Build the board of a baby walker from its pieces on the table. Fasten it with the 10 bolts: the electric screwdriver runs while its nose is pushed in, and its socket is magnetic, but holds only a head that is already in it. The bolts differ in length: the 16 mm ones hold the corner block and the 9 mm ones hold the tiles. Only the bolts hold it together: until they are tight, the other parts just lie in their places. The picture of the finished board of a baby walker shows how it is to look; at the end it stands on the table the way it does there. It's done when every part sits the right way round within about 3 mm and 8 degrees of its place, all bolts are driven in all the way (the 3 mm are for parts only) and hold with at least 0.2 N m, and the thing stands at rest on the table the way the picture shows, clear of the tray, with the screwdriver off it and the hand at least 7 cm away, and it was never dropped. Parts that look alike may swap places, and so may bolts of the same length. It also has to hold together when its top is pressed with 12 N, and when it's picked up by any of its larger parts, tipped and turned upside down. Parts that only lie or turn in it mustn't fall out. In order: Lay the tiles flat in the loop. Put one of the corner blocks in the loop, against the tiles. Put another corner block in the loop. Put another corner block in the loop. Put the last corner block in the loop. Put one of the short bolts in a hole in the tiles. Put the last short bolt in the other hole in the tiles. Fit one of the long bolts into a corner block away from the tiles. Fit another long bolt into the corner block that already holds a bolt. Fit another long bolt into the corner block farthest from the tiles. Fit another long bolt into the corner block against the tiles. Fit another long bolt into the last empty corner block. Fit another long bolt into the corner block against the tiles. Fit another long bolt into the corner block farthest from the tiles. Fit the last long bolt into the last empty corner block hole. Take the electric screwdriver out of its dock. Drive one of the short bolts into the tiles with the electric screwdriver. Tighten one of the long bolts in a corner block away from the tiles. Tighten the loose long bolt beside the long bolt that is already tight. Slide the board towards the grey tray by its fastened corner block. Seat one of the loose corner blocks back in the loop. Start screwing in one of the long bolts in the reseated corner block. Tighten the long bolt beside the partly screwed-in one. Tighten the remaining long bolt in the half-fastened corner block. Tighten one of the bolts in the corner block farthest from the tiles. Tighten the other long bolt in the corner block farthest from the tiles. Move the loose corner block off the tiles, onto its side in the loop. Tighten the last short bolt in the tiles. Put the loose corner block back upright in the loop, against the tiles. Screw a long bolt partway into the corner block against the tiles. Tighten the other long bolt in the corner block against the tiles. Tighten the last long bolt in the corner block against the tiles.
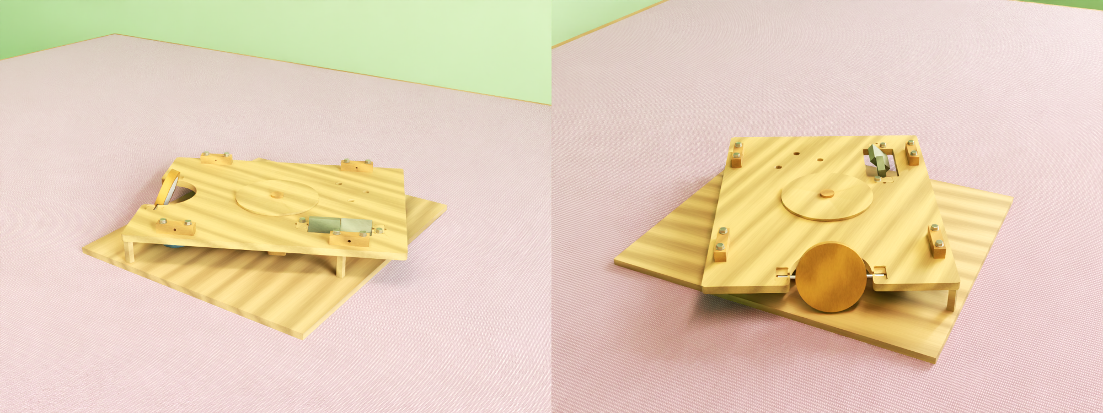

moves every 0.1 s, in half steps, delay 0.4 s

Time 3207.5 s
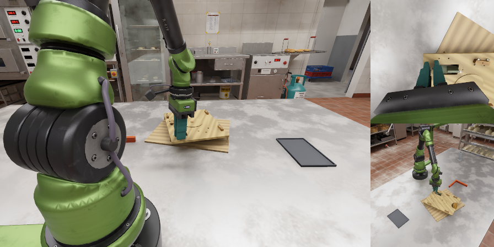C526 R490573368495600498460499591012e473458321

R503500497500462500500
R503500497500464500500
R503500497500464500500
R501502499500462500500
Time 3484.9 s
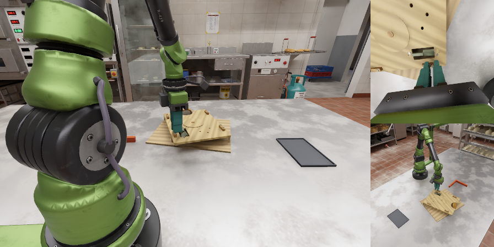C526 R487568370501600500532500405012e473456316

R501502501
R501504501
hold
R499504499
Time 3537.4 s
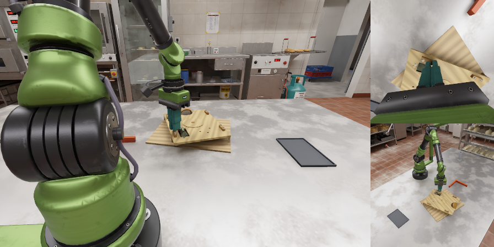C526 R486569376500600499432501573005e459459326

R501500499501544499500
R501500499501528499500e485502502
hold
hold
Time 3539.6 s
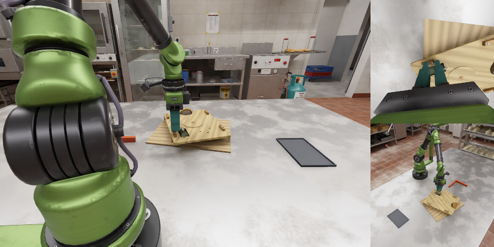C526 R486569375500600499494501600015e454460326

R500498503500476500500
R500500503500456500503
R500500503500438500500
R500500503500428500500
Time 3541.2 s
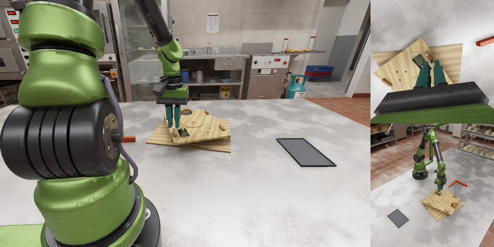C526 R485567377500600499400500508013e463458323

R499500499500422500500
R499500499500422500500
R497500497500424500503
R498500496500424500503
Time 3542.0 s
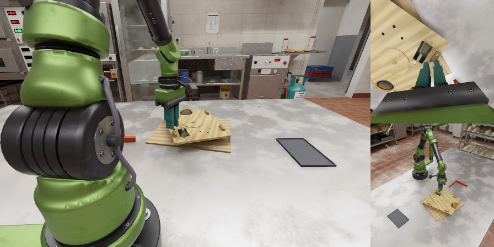C526 R483567376500600500445500416013e468457321

R500500497500446500500
R500500497500466500500
R501500499500486500500
hold
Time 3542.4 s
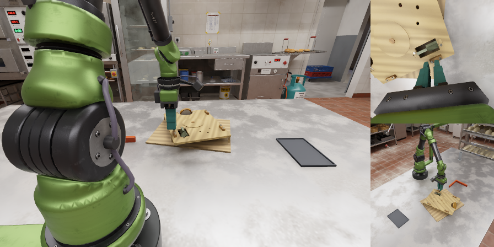C526 R483568375500600500505500400014e470457320

R500500500500500500503
hold
hold
hold
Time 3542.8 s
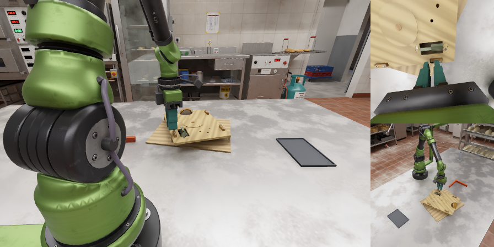C526 R483568375500600500532500405014e471457319

R500500500500500500497
hold
hold
hold
hold
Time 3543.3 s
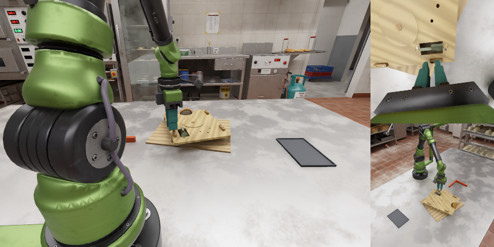C526 R483568375500600500532500405017e471457319

hold
hold
R500500500500500500503
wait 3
R500500500500500500503
R500500500500500500497
hold
hold
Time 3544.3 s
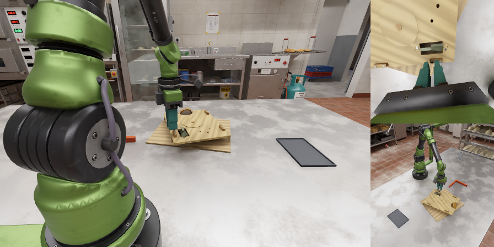C526 R483568375500600500532500405014e471457319

R500502500
hold
R500504500
R500504500500500500503
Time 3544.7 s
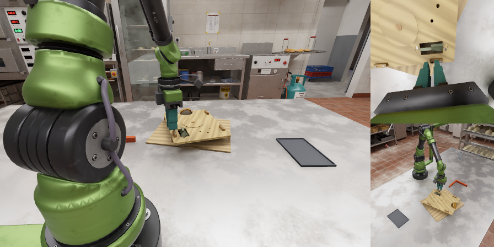C526 R483568375500600500532500405014e471457319

R499504499
R499504499
R499504499
R500504500497500500503
R499502501497500500497
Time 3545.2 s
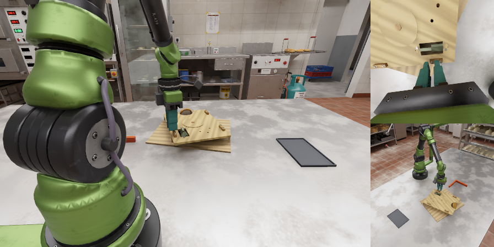C526 R483568375500600500532500405014e471457320

R499500501500500500500
R500500500
hold
hold
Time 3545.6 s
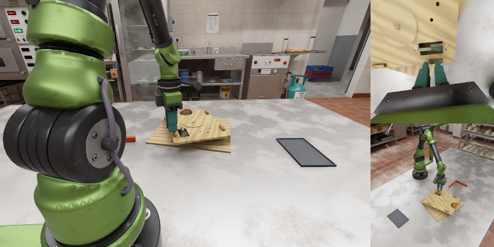C526 R483569375500600499532499405017e471457320

hold
hold
hold
R500500500500500500503
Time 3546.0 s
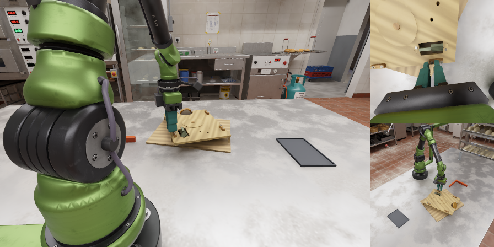C526 R483569375500600499532499405014e471457321

hold
R500500500500500500497
R500500500500500500497
hold
hold
R500500500500500500497
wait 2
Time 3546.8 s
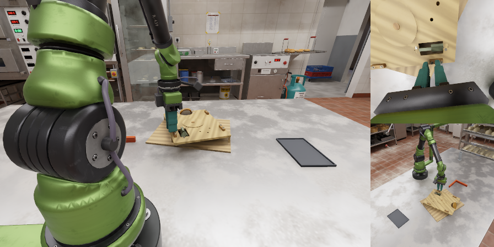C526 R483569375500600499532499405017e471457321

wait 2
R500500500500500500497
hold
R500500500500500500497
hold
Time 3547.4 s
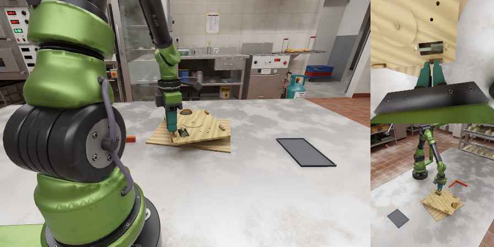C526 R483569375500600499532499405011e471457321

hold
hold
hold
R500500500500500500507
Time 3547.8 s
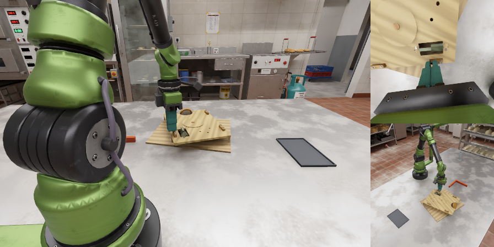C526 R483569375500600499532499405005e471457321

hold
hold
hold
hold
hold
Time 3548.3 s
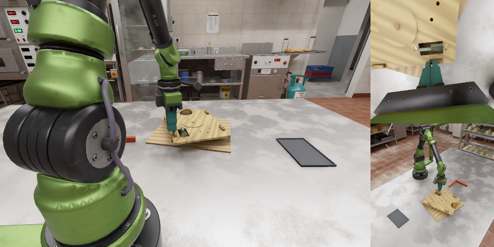C526 R483569375500600499532499405005e471457321

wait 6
R500502500
R500502500500508500500
R501502501500520500500
R501502501500534500500
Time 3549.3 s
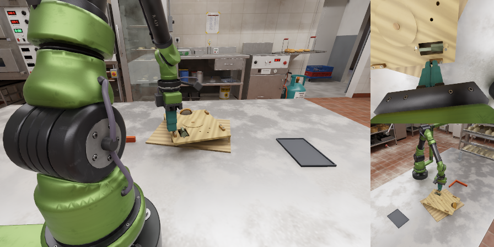C526 R483569375500600499532499405005e471457321

R501502501500548500500
R501500501501558499500
R503500503501562499500
R503500503500562500500e483502506
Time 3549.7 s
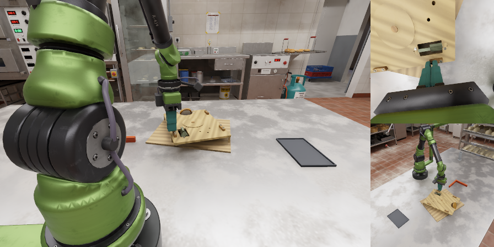C526 R483569375500600499523499403005e471457321

R503500503499562499500
R503500503499562499500
R503500503500562500500
R503500500500562500500
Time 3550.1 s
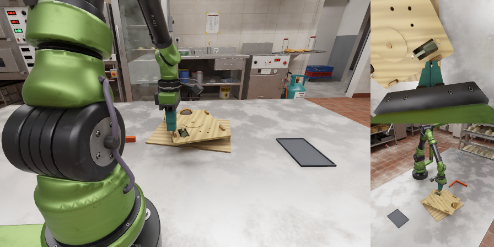C526 R483569375500600500481500402005e470457321

R503500500499562499500
R501500501499562499500
R503500503500562500500
R501502501500560500500
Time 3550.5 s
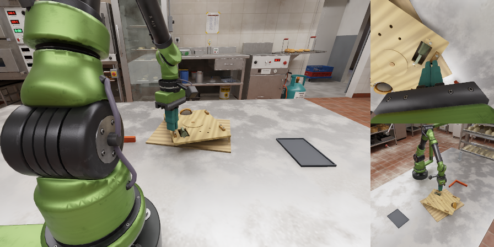C526 R483569376500600500440500420005e467458323

R503502500500560500500
R503502500500562500500
R503500500500562500500
R503500500500560500500
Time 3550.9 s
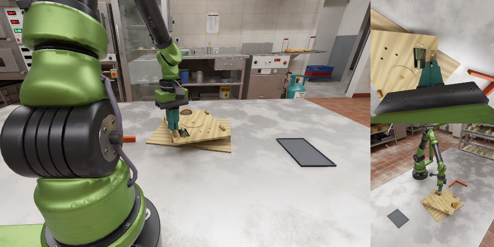C526 R484569376500600500411500455005e465458324

R503500500500560500500
R501500499499560499500
R503502497500562500500
R503502497500562500500
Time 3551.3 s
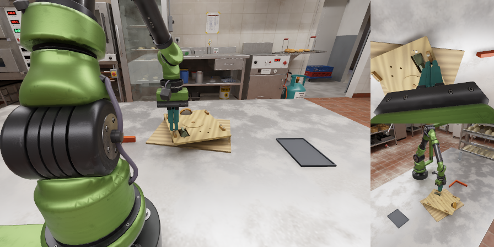C526 R485569376500600500400500499005e463459324

R501500499500562500500
R501500499500560500500
R500500497500560500500
R500500497500562500500
